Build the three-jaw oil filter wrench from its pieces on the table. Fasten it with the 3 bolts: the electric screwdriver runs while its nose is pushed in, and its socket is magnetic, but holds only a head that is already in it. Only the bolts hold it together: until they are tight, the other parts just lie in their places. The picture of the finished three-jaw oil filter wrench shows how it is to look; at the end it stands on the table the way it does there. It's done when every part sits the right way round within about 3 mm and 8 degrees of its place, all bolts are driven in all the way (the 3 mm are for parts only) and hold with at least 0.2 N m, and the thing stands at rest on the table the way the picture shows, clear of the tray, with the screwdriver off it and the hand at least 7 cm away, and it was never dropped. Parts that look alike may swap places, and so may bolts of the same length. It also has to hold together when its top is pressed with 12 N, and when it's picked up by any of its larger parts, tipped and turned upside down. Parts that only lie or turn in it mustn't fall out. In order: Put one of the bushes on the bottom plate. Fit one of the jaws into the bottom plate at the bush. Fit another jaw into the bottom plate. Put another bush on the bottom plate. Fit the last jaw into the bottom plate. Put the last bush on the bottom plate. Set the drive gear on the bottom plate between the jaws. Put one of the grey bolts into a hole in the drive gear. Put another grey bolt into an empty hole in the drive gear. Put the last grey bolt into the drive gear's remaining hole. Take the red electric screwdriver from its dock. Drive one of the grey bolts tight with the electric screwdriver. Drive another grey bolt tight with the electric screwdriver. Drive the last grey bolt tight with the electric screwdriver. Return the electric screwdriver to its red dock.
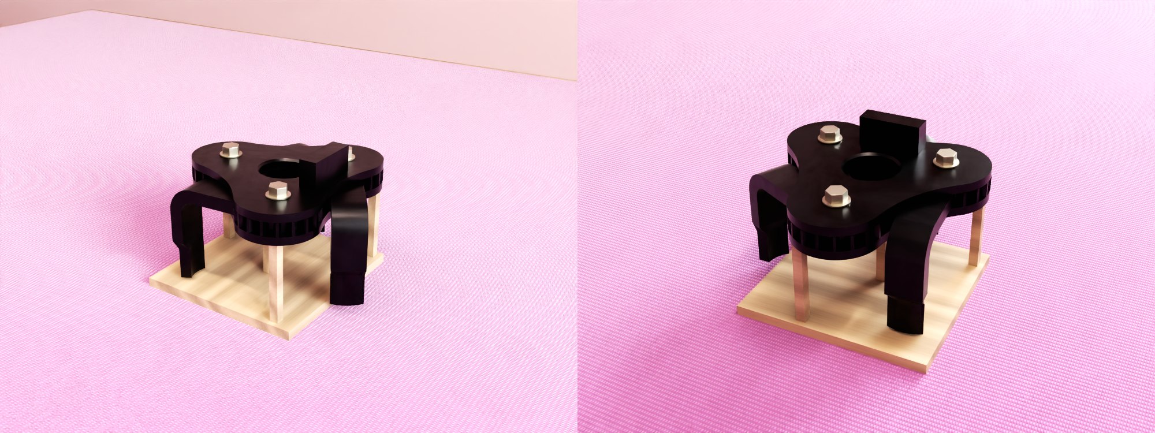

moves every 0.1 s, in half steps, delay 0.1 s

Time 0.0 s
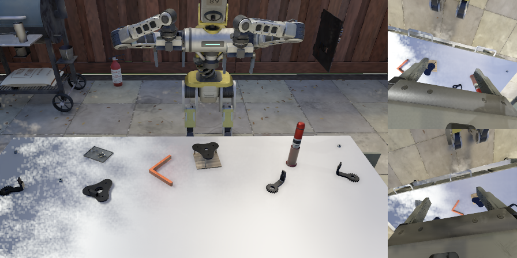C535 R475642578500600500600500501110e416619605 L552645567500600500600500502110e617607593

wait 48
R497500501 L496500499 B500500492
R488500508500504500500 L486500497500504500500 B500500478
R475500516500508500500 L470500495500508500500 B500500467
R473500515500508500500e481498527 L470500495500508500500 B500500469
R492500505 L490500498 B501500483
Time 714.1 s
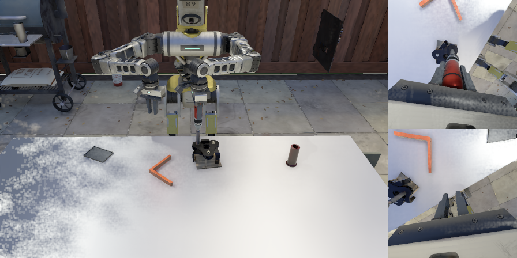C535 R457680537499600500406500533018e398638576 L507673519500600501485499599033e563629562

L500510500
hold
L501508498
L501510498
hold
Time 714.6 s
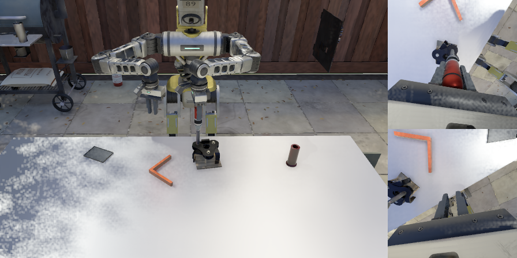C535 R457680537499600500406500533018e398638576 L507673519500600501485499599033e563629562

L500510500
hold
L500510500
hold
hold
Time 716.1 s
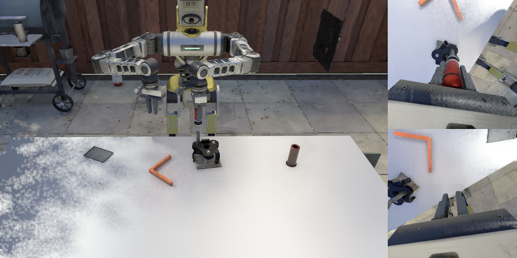C535 R457680537499600500406500533018e398638576 L507674519500600501485499599033e563630562

hold
hold
L500510500
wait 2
L499512497
hold
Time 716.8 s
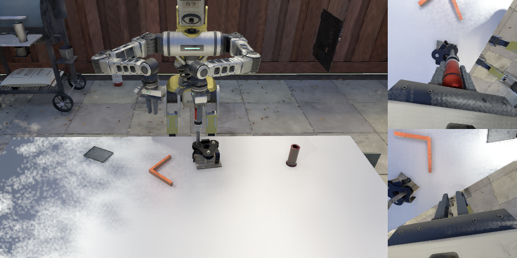C535 R457680537499600500406500533018e398638576 L507674519500600501485499599033e563630562

hold
hold
hold
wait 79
L498506499
L499496497
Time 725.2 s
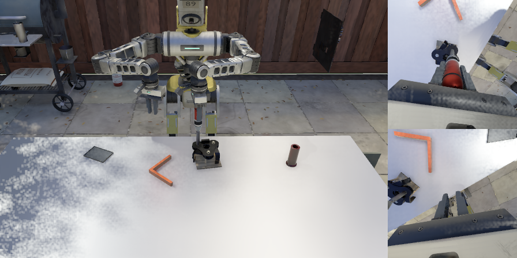C535 R457680537499600500406500533018e398638576 L507674519500600501485499599033e563630562

L499480497
L498462499
L500440500
L500432500
L500440500
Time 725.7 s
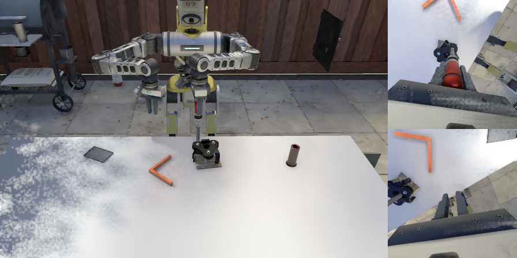C535 R457680536499600500406500533018e398638576 L507663519500600501485499599033e561624563

L497458501
L499476502
hold
L500496500
hold
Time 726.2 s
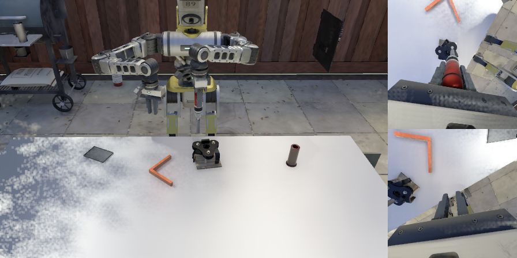C535 R457680536499600500406500533018e398638576 L507657519500600501485499599033e560621563

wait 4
R497500501 L498498499 B500500496
R488500504500502500500 L487498499500504500500 B500500482
R470500512500508500500 L466498500500508500500 B500500465
R455500521500512500500 L445498502500512500500 B500500452
R457500522500512500500 L447498505498512499500 B500500449
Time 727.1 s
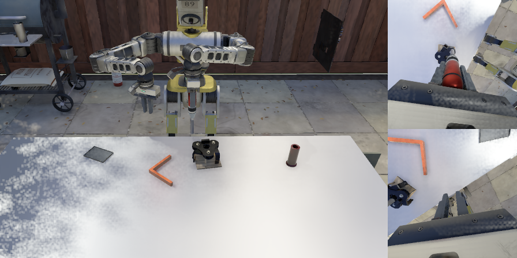C535 R445680542499600500410499543018e388638590 L492657519500600501496499600033e545620559

R477500515 L471498504498506499500 B500500457
R505500498500498500500 L507498498500498500500 B500500474
R531500480500492500500 L542498493500492500500
R543500472500488500500 L557498490500488500500
R537500476500490500500 L548498493502490501500
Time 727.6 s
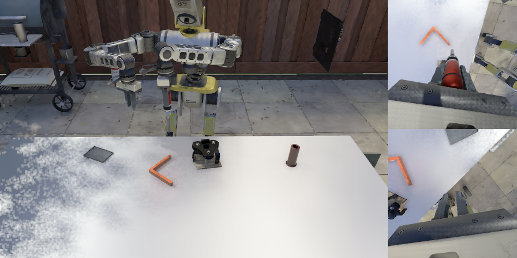C535 R433680549500600500415500553018e385638598 L478657520501600500507500600033e541620554

R520500488500494500500 L525498497502494501500
hold
hold
R501498498 L502498501
hold
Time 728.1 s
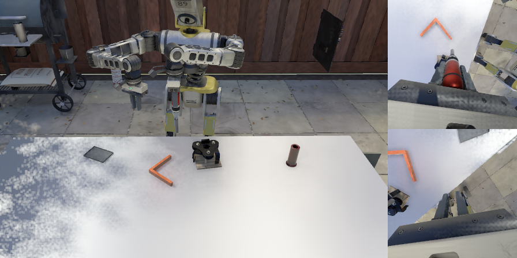C535 R437680546500600500413500549018e387638596 L483657520500600501503499600033e544621554

R502500501
hold
R500500500
hold
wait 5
L509498499
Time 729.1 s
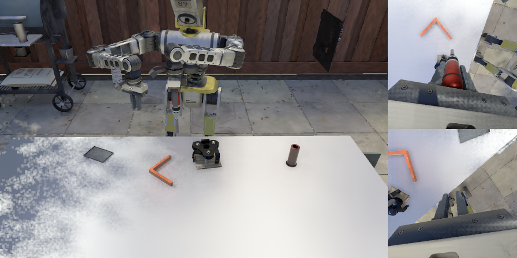C535 R437680546500600500413500549018e387638595 L484657520500600501503499600033e544621554

L520498499
L543498495e543488500
L569500493
L589500492500498500500
R500500500 L600500492
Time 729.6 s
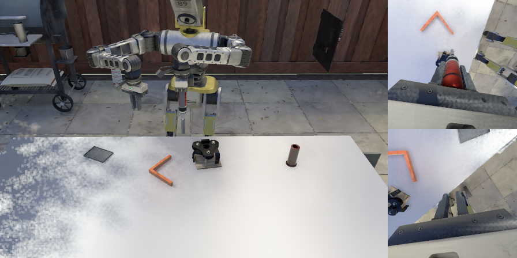C535 R437680546500600500413500549018e387638595 L496658518500600501503499600033e558620554

L602500491
L604502491
L606504492
L606502492500498500500
L604502491
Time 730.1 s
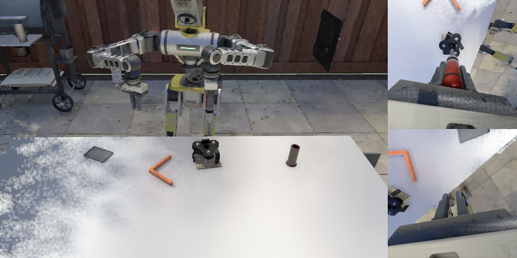C535 R437680546500600500413500549018e387638596 L524659516500600501502499600033e582623559

L603502489
L606502488e558502533
L605502489501498498500
L604500491
L602498491
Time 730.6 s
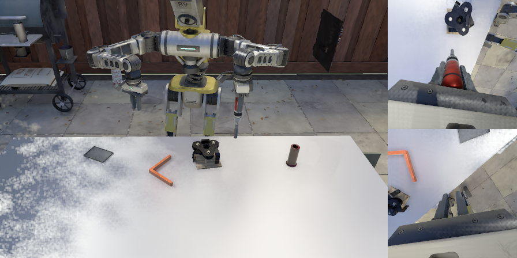C535 R437680546500600500413500549018e387639595 L553660513500600501501499600033e598625568

L604500491500498500500
L609502491
L609502491
L607500490
L604500491500498500500
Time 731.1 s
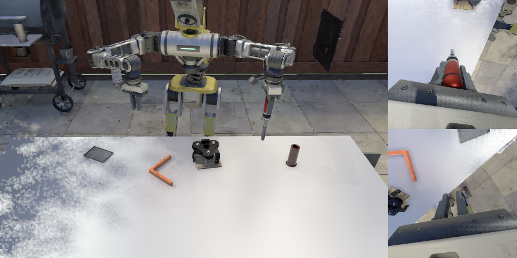C535 R437680546500600500413500549018e387639595 L583661511500600501500499600033e606627576

L605500489
L599500489
L588500489e499490502
L568498492
L543496495499498497500
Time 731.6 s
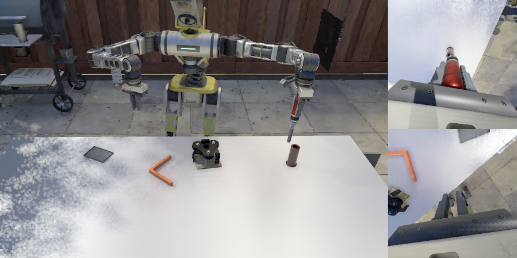C535 R438680546500600500413500549018e387638595 L609661508499600501499499600033e607626577

L520498497
L507496498
hold
hold
hold
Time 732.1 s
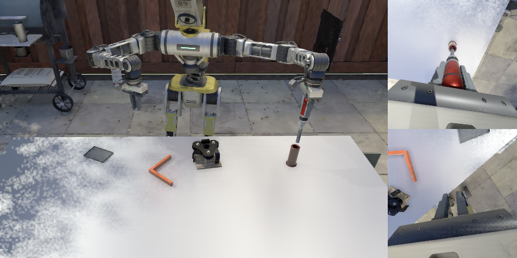C535 R437680546500600500413500549018e387638596 L614661507500600501498499600033e607625576

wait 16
L500500500
L497510501
L497522501
L497538501
L499550502
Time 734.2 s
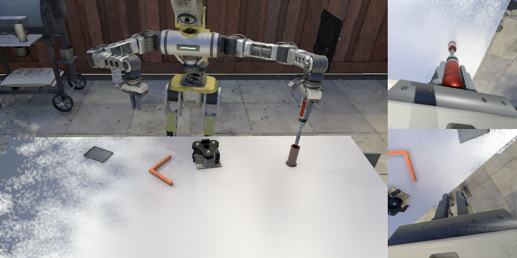C535 R437680546500600500413500549018e387638596 L613665507500600501498499600033e608628577

L499554502
L500552500
L501552498
L501552498
L500542500
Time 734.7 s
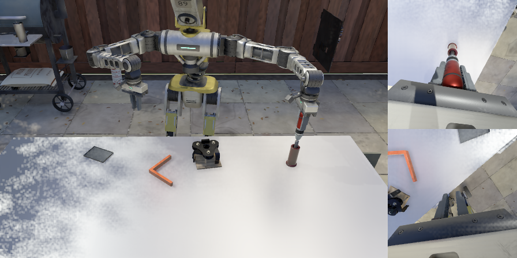C535 R437680546500600500413500549018e387638596 L613681507500600501498499600033e610633579

L499526502
L497510501
hold
L500498500
hold
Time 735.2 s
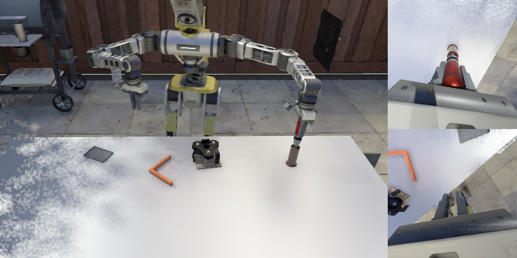C535 R437680546500600500413500549018e387638596 L613686507500600501498499600033e610635579

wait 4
L499500502
L499504502
L500506500
L500504500
L500504500
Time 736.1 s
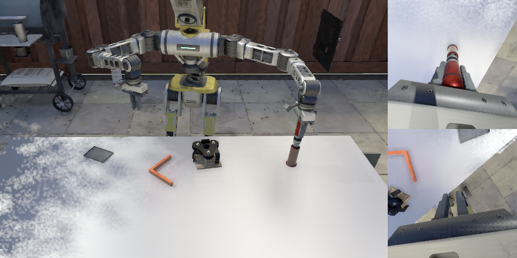C535 R437680546500600500413500549018e387638596 L613688507500600501498499600033e610635579

L500506500
L500506500
L500504500
L499504502
L499506502
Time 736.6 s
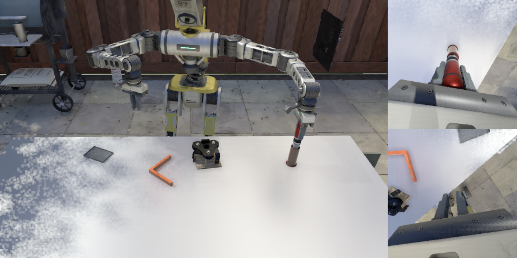C535 R437680546500600500413500549018e387638596 L613690507500600501498499600033e610636579

L500506500
L500504500
L498504499
L499504497
L499504497
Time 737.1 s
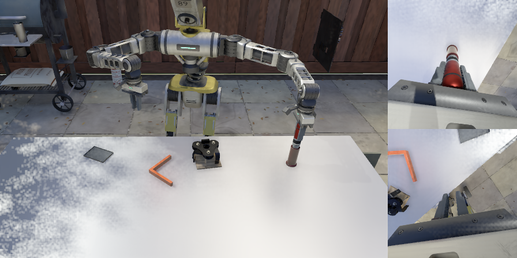C535 R437680546500600500413500549018e387638595 L613691508500600501498499600033e610636579

L500498500
hold
hold
L499498497
hold
hold
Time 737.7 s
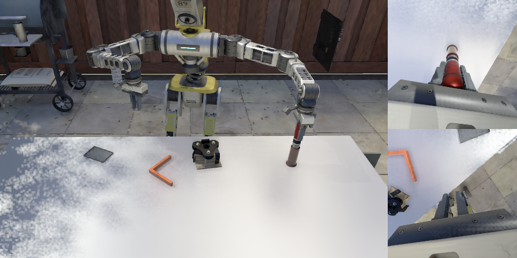C535 R437680546500600500413500549018e387638596 L613691508500600501498499600033e610636579

hold
hold
hold
L499500497497500501523
hold
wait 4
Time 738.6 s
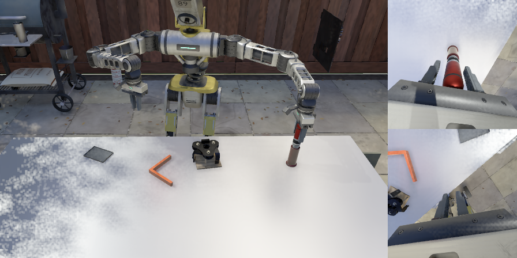C535 R437680546500600500413500549018e387638596 L613691507500600500498500600056e610636579

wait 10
L500492500
L499482502
L499464502
L499448502
L500438500
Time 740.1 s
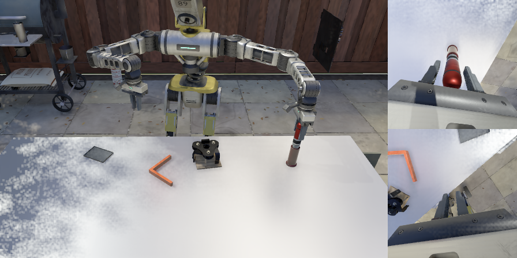C535 R437680546500600500413500549018e387638596 L613685508500600500498500600056e611634580

L500434500
L500434500
L498436499
L498450499
L500468500
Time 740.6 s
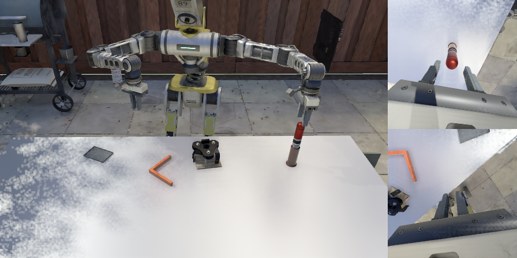C535 R437680546500600500413500549018e387638595 L613668508500600500498500600056e609629578

L503484499
L500494500
hold
hold
hold
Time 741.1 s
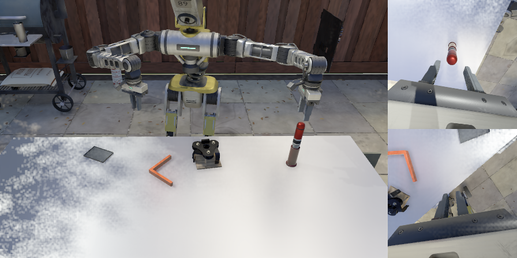C535 R437680546500600500413500549018e387638595 L613664508500600500498500600056e608628577

hold
hold
hold
hold
hold
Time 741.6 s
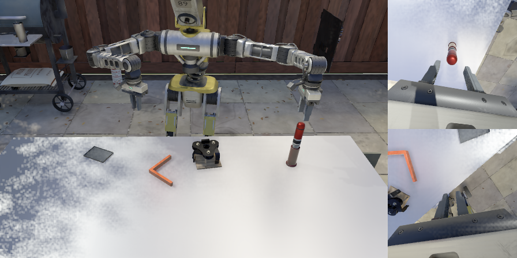C535 R437680546500600500413500549018e387638596 L613665508500600500498500600056e608628577

hold
hold
hold
hold
hold
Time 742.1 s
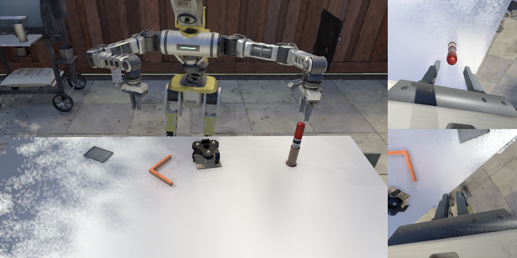C535 R437680546500600500413500549018e387638596 L613665508500600500498500600056e608628577

done
